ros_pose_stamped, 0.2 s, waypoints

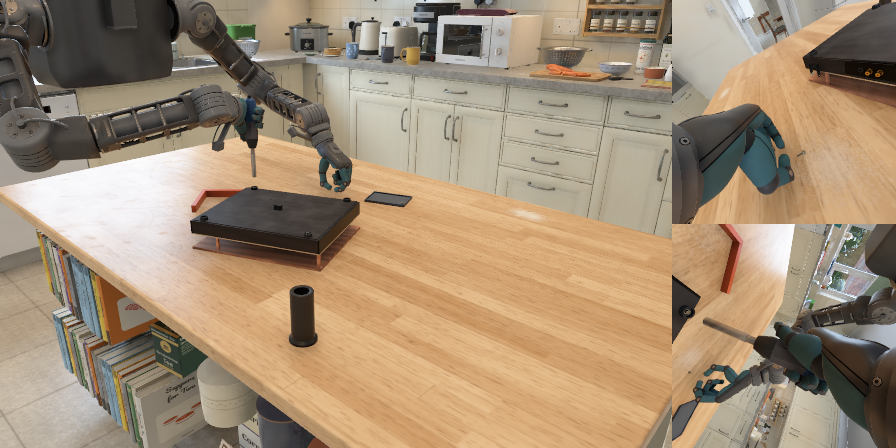R 409 193 229, 31 89 -32, -95 32 -3, 0, tips 65 96 78, 21 32 75, 5 29 62, -11 31 64. L 458 364 19, 3 -14 -99, -100 -7 -2, 3, tips 17 -34 106, 18 -60 108, 7 -43 74, -10 -40 66. Base. Camera 1432 -708 521, -62 69 -38, 75 67 -1
right_pose: {position: {x: 0.4088, y: 0.1925, z: 0.2288}, orientation: {x: -0.481, y: 0.655, z: 0.329, w: 0.481}}
right_gripper: {position: 0.0000}
right_thumb: {thumb_x: 0.0653, thumb_y: 0.0963, thumb_z: 0.0782}
right_index: {index_x: 0.0214, index_y: 0.0320, index_z: 0.0754}
right_middle: {middle_x: 0.0054, middle_y: 0.0288, middle_z: 0.0621}
right_ring: {ring_x: -0.0112, ring_y: 0.0308, ring_z: 0.0642}
left_pose: {position: {x: 0.4578, y: 0.3643, z: 0.0191}, orientation: {x: 0.729, y: -0.681, z: 0.056, w: 0.040}}
left_gripper: {position: 0.0033}
left_thumb: {thumb_x: 0.0173, thumb_y: -0.0337, thumb_z: 0.1060}
left_index: {index_x: 0.0180, index_y: -0.0604, index_z: 0.1079}
left_middle: {middle_x: 0.0066, middle_y: -0.0434, middle_z: 0.0739}
left_ring: {ring_x: -0.0097, ring_y: -0.0400, ring_z: 0.0659}
base: {forward: 0.0000, left: 0.0000, turn_left: 0.000}

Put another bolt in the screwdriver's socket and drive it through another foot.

right_pose: {position: {x: 0.4090, y: 0.1924, z: 0.2293}, orientation: {x: -0.482, y: 0.656, z: 0.328, w: 0.479}}
right_thumb: {thumb_x: 0.0647, thumb_y: 0.0957, thumb_z: 0.0800}
right_index: {index_x: 0.0215, index_y: 0.0324, index_z: 0.0702}
right_middle: {middle_x: 0.0050, middle_y: 0.0322, middle_z: 0.0582}
right_ring: {ring_x: -0.0110, ring_y: 0.0332, ring_z: 0.0599}
left_pose: {position: {x: 0.4576, y: 0.3600, z: 0.0151}, orientation: {x: 0.726, y: -0.685, z: 0.056, w: 0.041}}
left_gripper: {position: 0.0031}
left_index: {index_x: 0.0177, index_y: -0.0603, index_z: 0.1079}
left_middle: {middle_x: 0.0065, middle_y: -0.0436, middle_z: 0.0742}
left_ring: {ring_x: -0.0097, ring_y: -0.0400, ring_z: 0.0660}
